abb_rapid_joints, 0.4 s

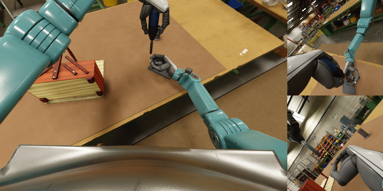R joints 30 6 -17 55 121 -51 -18, 548 -16 893, -10 99 13, 99 10 0, 0, tips 18 41 105, 19 53 107, 7 45 63. L joints 83 3 -51 58 82 -87 -43, 549 -29 1057, -2 0 -100, 2 100 0, 27, tips 15 -19 124, 23 -61 125, 6 -61 125. Torso joints 316. Base. Camera 129 1 1352, 46 1 -89, 2 -100 0
T_ROB_R: MoveAbsJ [29.6,5.7,-17.3,55.5,121.2,-51.1,-18.3], vmax, fine, tool0;
T_ROB_R: g_MoveTo 0.0;
T_ROB_R: Set_thumb [17.8,40.5,105.0];
T_ROB_R: Set_index [19.1,53.1,106.7];
T_ROB_R: Set_middle [6.8,44.7,62.8];
T_ROB_L: MoveAbsJ [82.6,3.2,-50.6,58.4,82.0,-87.2,-42.7], vmax, fine, tool0;
T_ROB_L: g_MoveTo 27.4;
T_ROB_L: Set_thumb [15.3,-18.6,123.9];
T_ROB_L: Set_index [23.5,-61.0,124.9];
T_ROB_L: Set_middle [5.9,-61.0,125.1];
Set_torso [316.1];
Set_base [0.0,0.0,0.0];

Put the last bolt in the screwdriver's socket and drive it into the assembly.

T_ROB_R: MoveAbsJ [29.8,4.5,-16.2,53.5,122.5,-52.7,-19.9], vmax, fine, tool0;
T_ROB_R: Set_thumb [18.7,44.8,102.7];
T_ROB_R: Set_index [19.5,48.5,104.1];
T_ROB_R: Set_middle [6.8,44.5,63.4];
T_ROB_L: MoveAbsJ [79.1,4.1,-51.1,60.0,80.9,-85.0,-43.8], vmax, fine, tool0;
T_ROB_L: g_MoveTo 12.2;
T_ROB_L: Set_thumb [15.7,-31.7,121.9];
T_ROB_L: Set_index [21.8,-52.0,121.7];
T_ROB_L: Set_middle [5.6,-52.3,121.2];
Set_base [0.0,-0.2,0.0];
